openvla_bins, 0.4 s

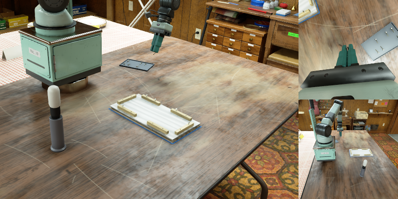R 25 -228 1607, -30 95 7, -64 -26 72, 6. Camera 655, 5 -89 -46

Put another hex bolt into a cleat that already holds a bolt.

140 165 66 141 183 130 0
